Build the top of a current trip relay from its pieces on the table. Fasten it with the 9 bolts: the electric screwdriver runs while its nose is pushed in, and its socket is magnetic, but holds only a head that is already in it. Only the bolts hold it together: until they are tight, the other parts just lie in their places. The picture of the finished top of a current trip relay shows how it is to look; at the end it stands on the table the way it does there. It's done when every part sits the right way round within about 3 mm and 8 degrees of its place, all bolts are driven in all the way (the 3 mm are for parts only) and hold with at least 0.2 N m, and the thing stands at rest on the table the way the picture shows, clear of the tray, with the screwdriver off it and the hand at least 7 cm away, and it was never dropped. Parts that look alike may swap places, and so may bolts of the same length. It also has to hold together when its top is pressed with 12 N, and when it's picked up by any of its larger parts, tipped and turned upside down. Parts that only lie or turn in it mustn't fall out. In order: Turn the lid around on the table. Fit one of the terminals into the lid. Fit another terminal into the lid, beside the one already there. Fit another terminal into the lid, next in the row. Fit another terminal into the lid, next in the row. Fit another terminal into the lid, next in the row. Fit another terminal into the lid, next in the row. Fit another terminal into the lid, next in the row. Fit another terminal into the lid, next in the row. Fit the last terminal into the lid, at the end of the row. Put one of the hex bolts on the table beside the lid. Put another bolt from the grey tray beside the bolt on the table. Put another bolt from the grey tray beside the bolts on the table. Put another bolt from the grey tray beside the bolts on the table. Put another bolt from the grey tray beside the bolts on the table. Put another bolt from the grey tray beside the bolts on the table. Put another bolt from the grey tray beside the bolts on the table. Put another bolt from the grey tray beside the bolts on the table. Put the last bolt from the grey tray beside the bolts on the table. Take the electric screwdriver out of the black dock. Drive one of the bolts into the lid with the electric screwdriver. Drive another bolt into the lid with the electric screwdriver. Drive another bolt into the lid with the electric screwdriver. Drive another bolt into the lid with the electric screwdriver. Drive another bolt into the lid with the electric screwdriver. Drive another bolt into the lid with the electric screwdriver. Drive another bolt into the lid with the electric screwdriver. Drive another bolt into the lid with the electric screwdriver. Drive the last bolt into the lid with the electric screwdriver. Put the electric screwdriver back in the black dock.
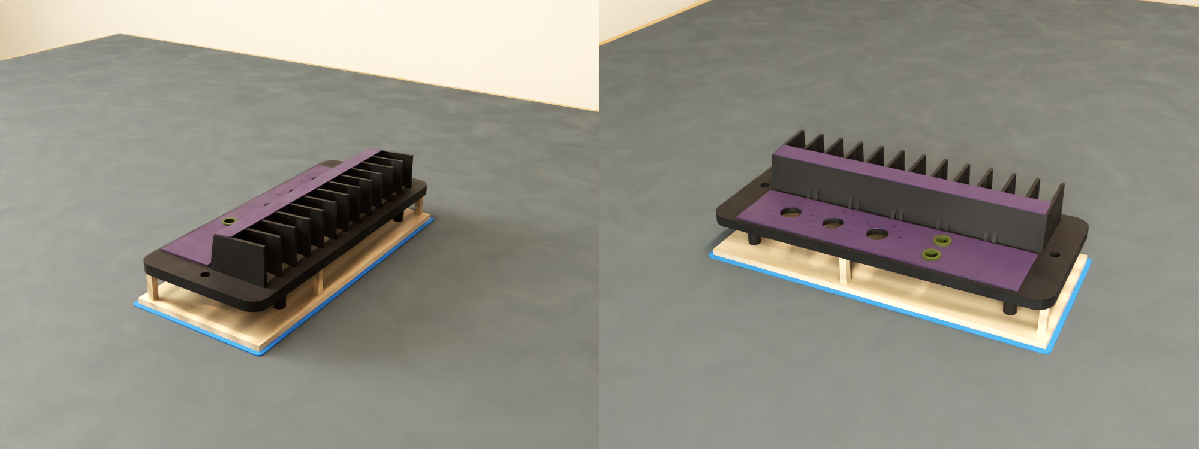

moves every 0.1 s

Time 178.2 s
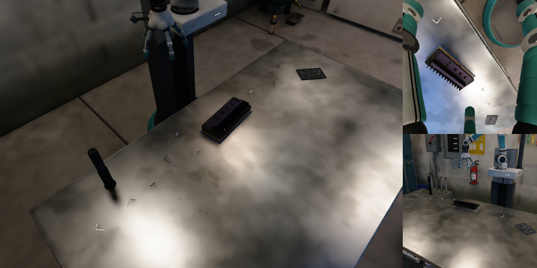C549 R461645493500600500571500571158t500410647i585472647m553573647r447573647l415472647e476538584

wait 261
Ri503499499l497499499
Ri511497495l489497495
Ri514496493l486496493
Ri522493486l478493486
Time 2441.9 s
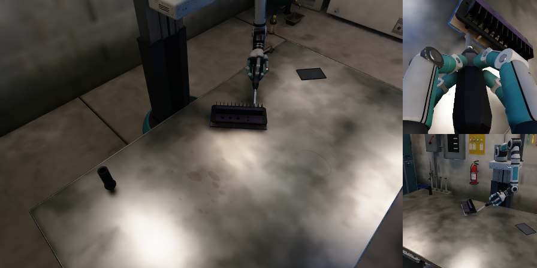C549 R569715531490552415407525527026t500480645i519494645m512518646r487518646l479494645e552583587

Rt497523485
Rt497523485
Rt497523485
Rt497523485
Rt497523485
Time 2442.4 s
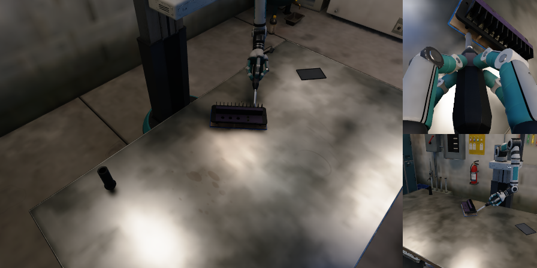C549 R569715531490552415407525527026t500480645i519494645m512518646r487518646l479494645e552583587

R499498501t497523485
R499498504t497523485
R500498507t497523485
R499499510t497523485
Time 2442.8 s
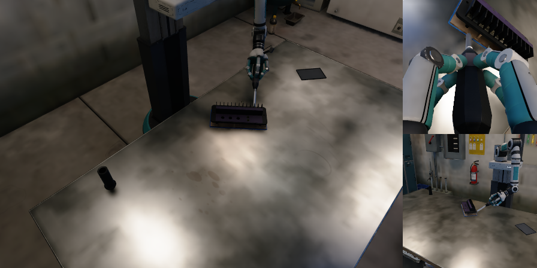C549 R570715533490552415407525527026t500480645i519494645m512518646r487518646l479494645e552583588

R498499511500499500500t497523485
R497499512t497523485
R498499511500499501500t497523485
R499499508500499501500t497523485
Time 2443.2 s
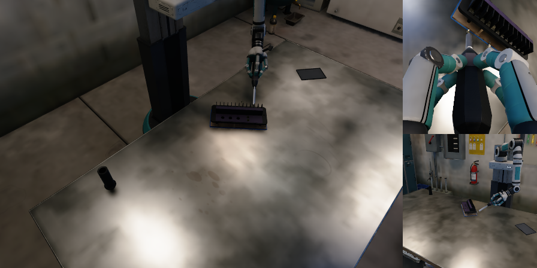C549 R569715537490552415407525526026t500480645i519494645m512518646r487518646l479494645e553583592

R499498506t497523485
Rt497523485m468471464
Rt497523485
Rt497523485
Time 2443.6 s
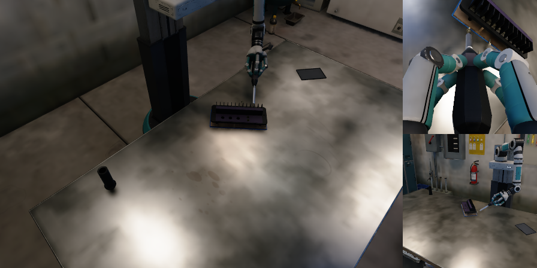C549 R569715539491552415406524526026t500480645i519494645m512518646r487518646l479494645e553583593

Rt497523485
Rt497523485
Rt497523485
Rt497523485
Rt497523485
Rt497523485
Rt497523485
Rt497523485
Rt497523485
Rt497523485
Rt497523485
Rt497523485
Rt497523485
Rt497523485
Rt497523485
Rt497523485
Rt497523485
Rt497523485
Rt497523485
Rt497523485
Rt497523485
Rt497523485
Rt497523485
Rt497523485
Rt497523485
Rt497523485
Rt497523485
Rt497523485
Rt497523485
Rt497523485
Rt497523485
Rt497523485
Rt497523485
Rt497523485
Rt497523485
Rt497523485
Rt497523485
Rt497523485r526466465
Rt497523485
Rt497523485
Rt497523485
R500499498t497523485
R502500493501502499500t497523485
R502501490501503499500t497523485
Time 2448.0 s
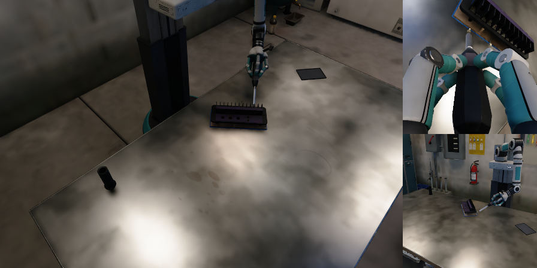C549 R570716537489553416407525528026t500480645i519494645m512518646r487518646l479494645e553583592

R502500489500503500500t497523485
R502500492500502500500t497523485
R500500495t497523485
R499500498t497523485
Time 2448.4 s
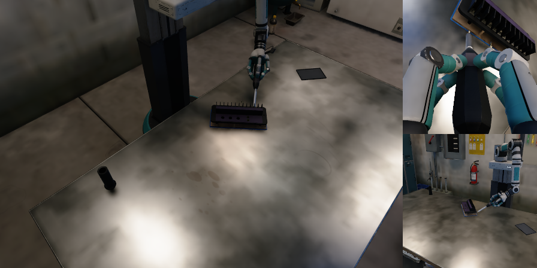C549 R571717534487553416408524530026t500480645i519494645m512518646r487518646l479494645e553584589

R499499499t497523485
Rt497523485
Rt497523485
Rt497523485
Rt497523485
Rt497523485
Rt497523485
Rt497523485
Rt497523485
Rt497523485
Rt497523485
Rt497523485
Rt497523485
Rt497523485
Rt497523485
Rt497523485
Rt497523485
Rt497523485
Rt497523485
Rt497523485
Rt497523485
R498499500t497523485
R498500499t497523485
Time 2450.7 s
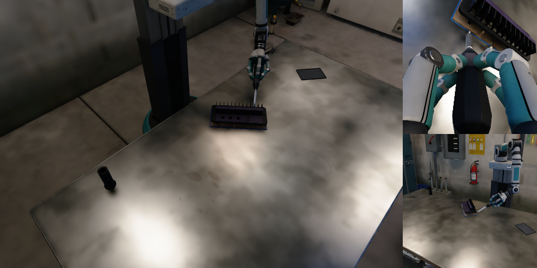C549 R571717534487553416408525530026t500480645i519494645m512518646r487518646l479494645e553585589

R498500498t497523485
R499500498t497523485
Rt497523485
R499499499t497523485
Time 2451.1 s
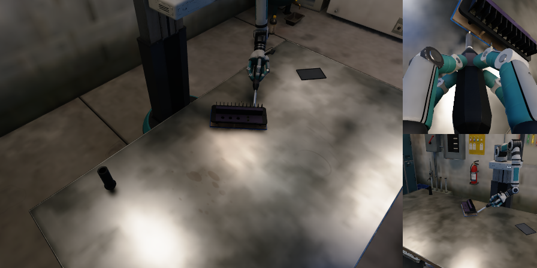C549 R571718533487553416408525530026t500480645i519494645m512518646r487518646l479494645e553585588

R498498498t497523485
R498498498t497523485
Rt497523485
R499499499t497523485
R499500499t497523485
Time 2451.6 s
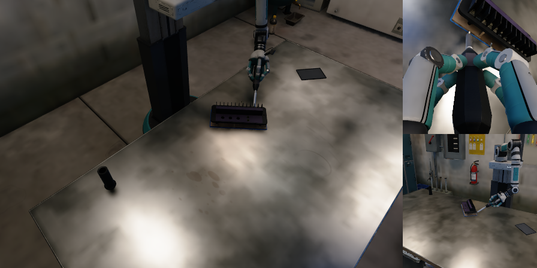C549 R571717532487553416408525530026t500480645i519494645m512518646r487518646l479494645e553585588

R498500498t497523485
Rt497523485
Rt497523485m469470464
Rt497523485
Rt497523485
Rt497523485
Rt497523485
Rt497523485
Rt497523485
Rt497523485
Rt497523485
Rt497523485
Rt497523485
Rt497523485
Rt497523485
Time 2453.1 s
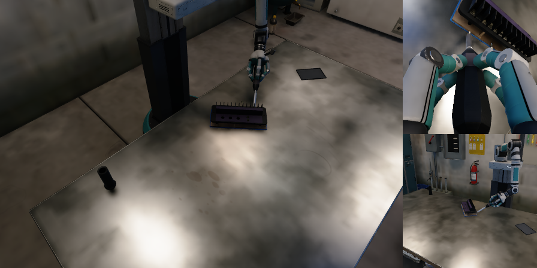C549 R571718532487553416408525530026t500480645i519494645m512518646r487518646l479494645e553585587

Rt497523485
Rt497523485
Rt497523485
Rt497523485
Rt497523485
Rt497523485i469508478
Rt497523485
Rt497523485
Rt497523485
Rt497523485
Rt497523485
Rt497523485
Rt497523485
Rt497523485
Rt497523485
Rt497523485
Rt497523485
Rt497523485
Rt497523485
Rt497523485r525465465
Rt497523485
Rt497523485m468471464l536518469
Rt497523485l536518470
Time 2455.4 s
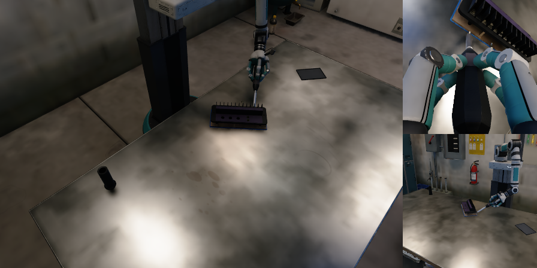C549 R571718532487553416408525530026t500480645i520495645m512518646r487518646l479494645e553585587

Rt497523485
Rt497523485
Rt497523485l535519469
Rt497523485i469507477m469470464
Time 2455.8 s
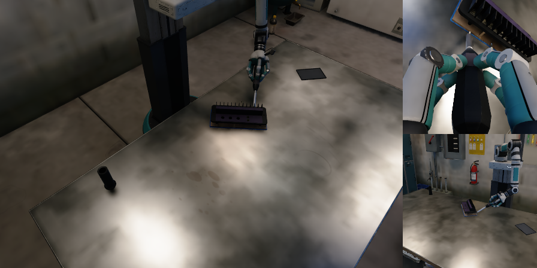C549 R571718532487553416408525530026t500480645i520495645m512518646r486518646l479493645e553585587

Rt497523485
Rt497523485
Rt497523485r527466465
Rt497523485
Rt497523485i468506478
R498499498t497523485
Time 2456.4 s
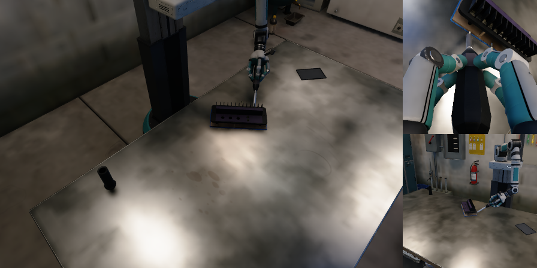C549 R571718532487553416408525530026t500480645i519495645m512518646r486518646l479494645e553585587

R498498498499501500500t497523485l535520469
R498499499498501500500t497523485
R499501501496500500500t497523485
R498503502495500501500t497523485
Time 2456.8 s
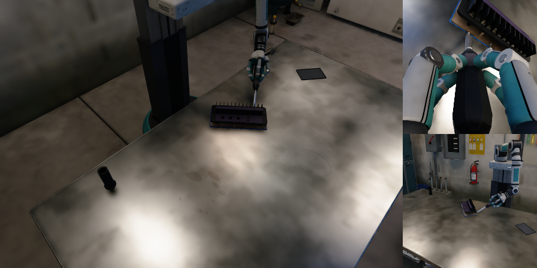C549 R571718533487551415408526529026t500480645i519494645m512518646r487518646l479494645e553587588

R498503502495500501500t497523485
R498503502494500501500t497523485
R498503501494500501500t497523485m469470464
R498502501t497523485r526466465
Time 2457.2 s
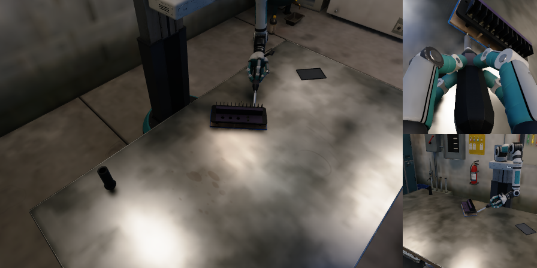C549 R571720534486545412408526528026t500480645i520494646m512518646r487518645l479494645e555592590

R499500500497500500500t497523485i468507477l535519470
R498499499t497523485
Rt497523485
R498498498t497523485
Rt497523485
Rt497523485
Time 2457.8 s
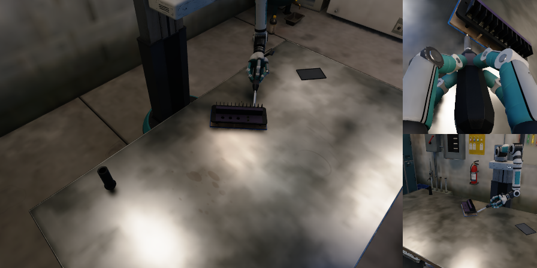C549 R571720534486544411408527527026t500480645i520494646m512518646r487518645l479494645e555593591

Rt497524485
Rt497524485
Rt497523485
Rt497524485
Rt497524485
Rt497524485
Rt497524485
Rt497524485
Rt497524485
Rt497524484
Rt497524484
Rt497524484
Rt497524484
Rt497524484
Rt497524484
Rt497524484i468507476
Rt497524484
Rt497524484
Rt497524484
Rt497524484
Rt497524484
Rt497524484
Rt497524484l535518470
Rt497524484
Rt497524484
Rt497524484
Rt497524484
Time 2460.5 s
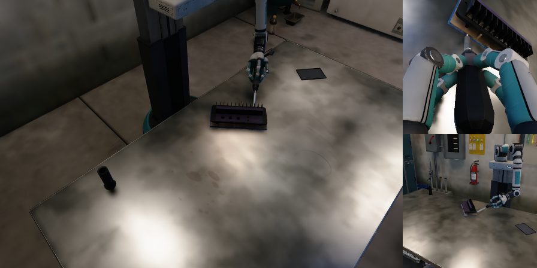C549 R571720534486544411408527527026t500480645i520494646m512518646r487518645l479494645e555593591

Rt497524484
Rt497524484
Rt497524484
Rt497524485
Rt497524485
Rt497524485
Rt497524485
Rt497524485l535518471
Rt497524484
Rt497524484
Rt497524484
Rt497524485
Rt497524485
Rt497524484m469470464
Rt497524484
Rt497524484
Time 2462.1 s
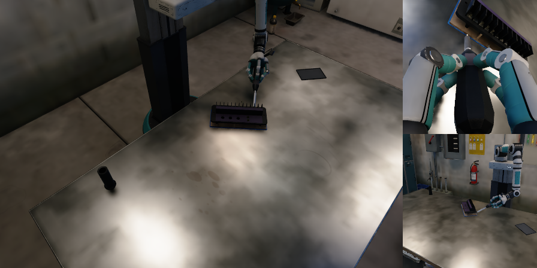C549 R571720534486544411408527527026t500480645i520494646m512517646r487518645l479494645e555593591

R498499499498500500500t497524484r526466466
R498500500497500500500t497524484
R498502501496500501500t497524484
R499502501495500501500t497524484
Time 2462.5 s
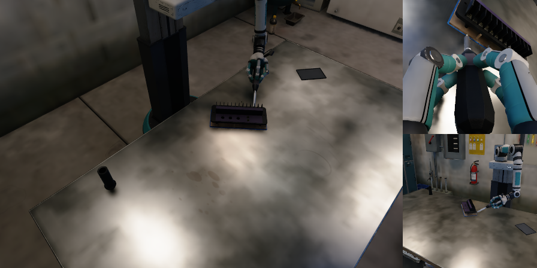C549 R571721534486541410407527526026t500480645i520494646m513517646r487518645l479494645e555595592

R499502501495500501500t497524485
R498502500496500500500t497524484i468508476
R498501499496500500500t497524484l535518470
Rt497524484
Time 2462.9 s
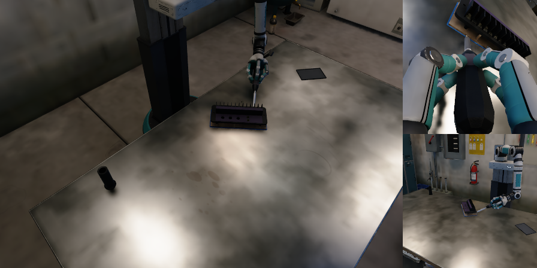C549 R571722535486537408407528525026t500480645i520494646m513517646r487518645l479494645e556599593

R498499499t497524484l535518471
Rt497524484r525466466
Rt497524484
Rt497524484
Rt497524484
Rt497524484
Rt497524484
Rt497524484
Rt497524484
Rt497524484
Rt497524484
Rt497524484
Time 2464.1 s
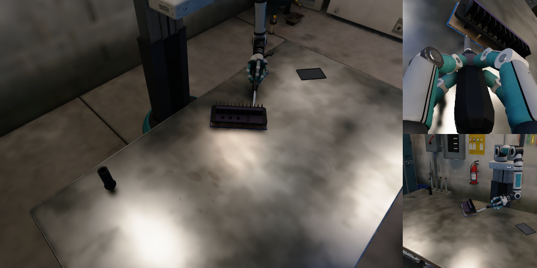C549 R571722535486537408407528525026t500480645i520494646m513517646r487518645l479494645e556599593

Rt497524484
Rt497524484
Rt497524484
Rt497524484
Rt497524484
Rt497524484
Rt497524484
Rt497524484
Rt497524484
Rt497524484i468509475l535517472
Rt497524484r525466467
Rt497524484
Rt497524484l535518471
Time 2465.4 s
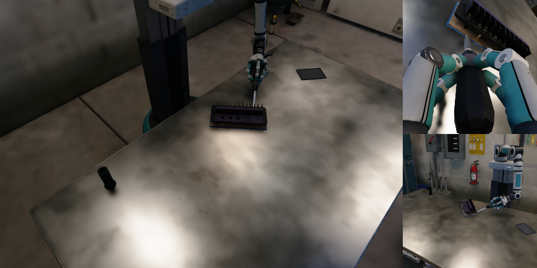C549 R571722535486537408407528525026t500480645i520494646m513517646r487518645l479494645e556599593

Rt497524484
Rt497524484
Rt497524484l535518472
Rt497524484i467508475
Rt497524484
Rt497524484
Rt497524484
Rt497524484
Rt497524484
Rt497524484
Rt497524484
Rt497524484
Rt497524484l534518472
Rt497524484
Rt497524484
Rt497524484
Rt497524484
Rt497524484
Rt497524484
Rt497524484
R498497498500500500500t497524484
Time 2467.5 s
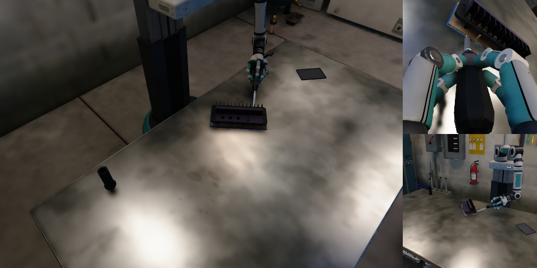C549 R571722535486537408407528525026t500480645i520494646m513517646r487518645l479494645e556599593

R498496497503500500500t497524484
R498494495506500499500t497524484
R498491494508500499500t497524484l535518471
R498490494508500499500t497524484
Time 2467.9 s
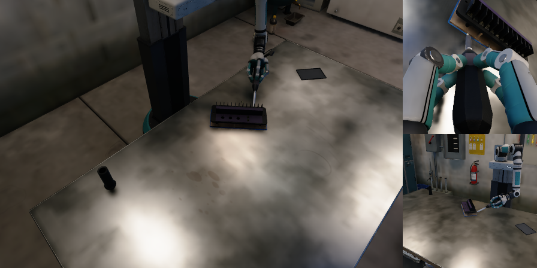C549 R571720534486545412408526528026t500480645i520494645m512517646r487518645l479494645e555593591

R498491495507500499500t497524484
R498493496506500499500t497524484l536519470
R499494497505500499500t497524484l536519469
R499495498504500499500t497524484
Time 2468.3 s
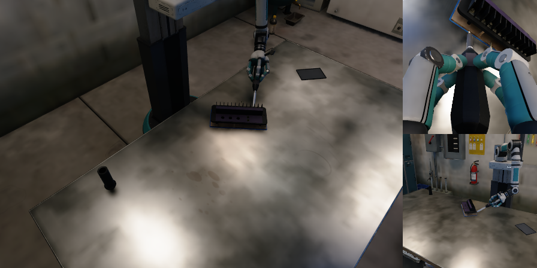C549 R571718532487553417408524530026t500480645i519495645m512518646r487518646l479494646e553586587

R498496499503500499500t497524484l537519468
R498498499502500499500t497524484
R499498499502500499500t497524484r526466466
R499499500502500500500t497524484l536519469
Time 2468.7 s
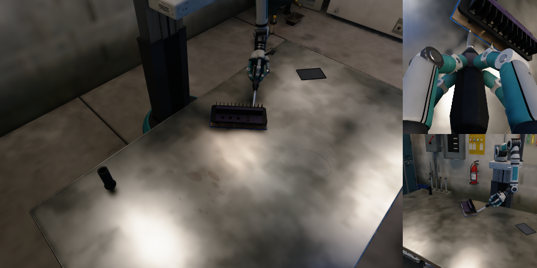C549 R570717532487557419408524531026t500480645i519495645m512518646r486518646l478493646e552583586

Rt497524484i468507476l537519468
R499500501t497524484
Rt497524484
R499499500t497524484l537520468
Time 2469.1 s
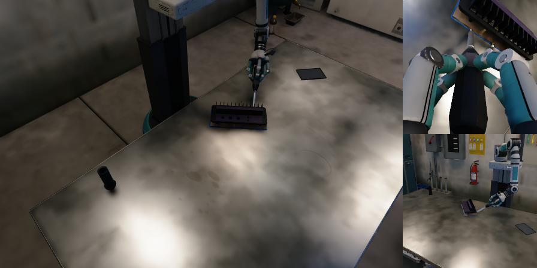C549 R570718532487557419408523532026t500481645i519495645m511518646r486518646l478493646e552583586

Rt497524484i468506477r527466465
Rt497524484r527467465
Rt497524484
Rt497524484
Rt497524484l537520467
Rt497524484
Rt497524484
Rt497524484
Rt497524484i468505477
Rt497524484r528467465
Rt497524484
Rt497524485
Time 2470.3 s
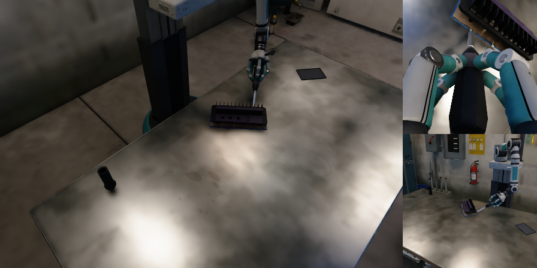C549 R570718532487557419408524532026t500481645i519495645m511518646r486518646l478494646e552583586

Rt497524484l537520466
Rt497524484
Rt496524484i468505478
Rt496524484m470470465
Rt496524484
Rt496524484
Rt496524484
Rt496524484r528467464
Rt496524484
Rt496524484l538520465
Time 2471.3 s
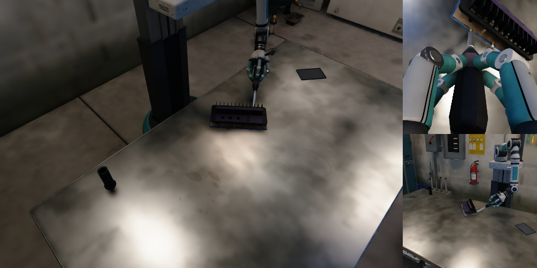C549 R570718532487557419408524532026t500481645i519495645m512518646r486518646l478494646e552583586

Rt496524484
Rt496524484m470470465
Rt496524484r527466464
Rt496524484
Rt496524484
Rt496524484i469505478
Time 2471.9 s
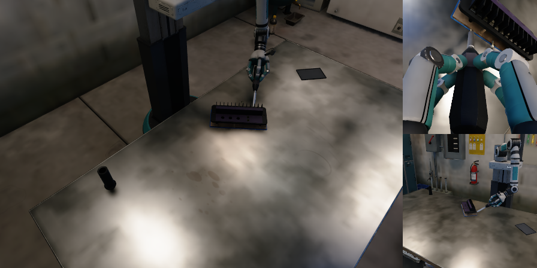C549 R570718532487557419408524532026t500481645i519495645m512518646r487518646l478494646e552583586

Rt496524484
Rt496524484
Rt496524485
Rt496524485i469505479
Rt496524484
Rt496524484
Rt496524484l538520464
Rt496524484
Rt496524484
Rt496524485l538520465
Rt496524484r527466463
Rt496524484
Rt496524484l538520464
Rt496524484
Rt496524484
Rt496524484
Rt496524484
Rt496524484
R500499499t496524484
R500499498t496524484
Rt496524484i469505480m470470466
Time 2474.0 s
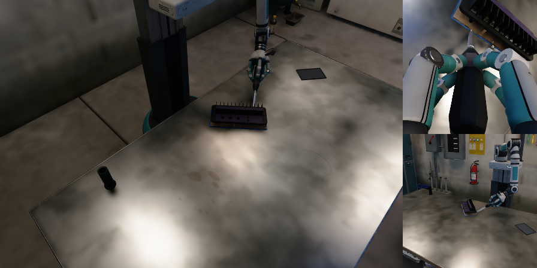C549 R571718532487557419408523532026t500481645i519495645m512518646r487518646l478494646e552584586

R499499498t496524484
R500500498499499500500t496524484
Rt496524485
Rt496524484
R498500499500500499500t496524484r527466463
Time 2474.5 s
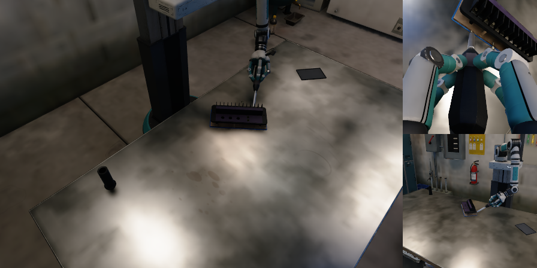C549 R571718532487556418408524531026t500480645i519494645m512518646r487518646l478494646e553584586

Rt496524484l539519464
Rt497524484
Rt497524484l539519463
Rt497524484
Rt497524484l539519464
Rt497524484i469506480
Rt497524484
Rt497524484
Rt497524484
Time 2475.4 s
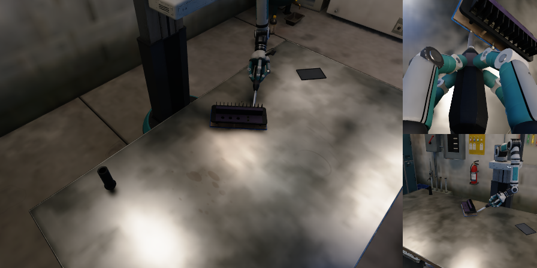C549 R571718532487556418408524531026t500480645i519494645m512517646r487518646l479494646e553584586

Rt497524484
Rt497524484
Rt497524484
Rt497524484
Rt497524484i470506480
Rt497524484l539519463
Rt497524484m469471466
Rt497524484
Rt497524484
Rt497524484
Rt497524484
Rt497524484
Rt497524484l539518463
Rt497524484
Rt497524484
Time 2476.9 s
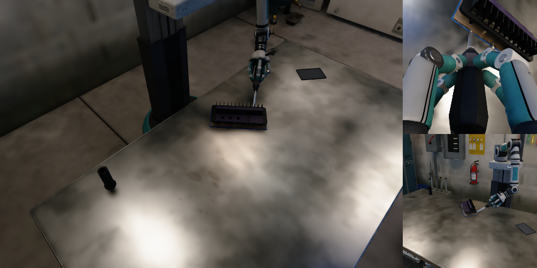C549 R571718532487556418408524531026t500480645i519494645m512517646r487518646l479494646e553584586

Rt497524484
Rt497524484
Rt497524484
Rt497524484
Rt497524485m469471467r526465463
Rt497524485
Rt497524485
Rt497524485l539518464
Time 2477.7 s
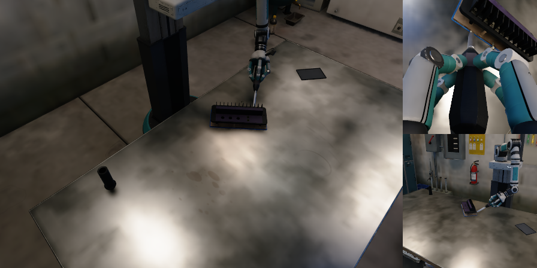C549 R571718532487556418408524531026t500480645i519494645m512517646r487518646l479494646e553584586

Rt497524484
Rt497524484r527465462
Rt497524484l539519463
Rt497524484
Rt497524484r526465463
Rt497524484
Rt497524484
Rt497524484i471506481r527465462l538519464
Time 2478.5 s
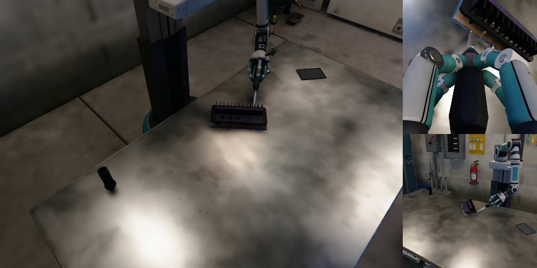C549 R571718532487556418408524531026t500480645i519494645m512517646r487518646l479494646e553584586

Rt497524484
Rt497524484
Rt497524484l539519463
Rt497524484
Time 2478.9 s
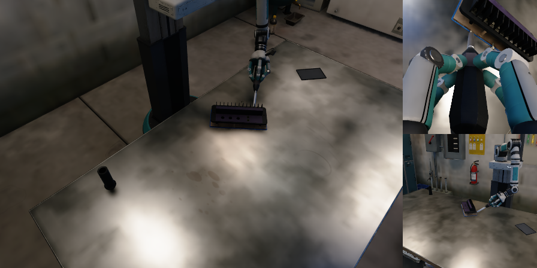C549 R571718532487556418408524531026t500480645i519494645m512517646r487518646l479494646e553584586

R498499499500500500500t497524484
R498499499499500500500t497524484
R498499499498500500500t497524484
R498499500498500500500t497524484r526465462
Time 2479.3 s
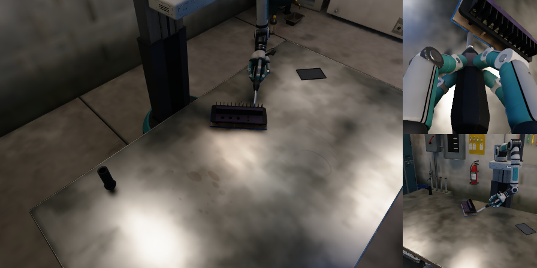C549 R571718532487555417408524531026t500480645i519494645m512518646r487518646l479494645e553585587

R498499500498500500500t497524485
R498499500498500500500t497524485l538518464
R498499501498500500500t497524485l538518465
R498499501498500500500t497524484
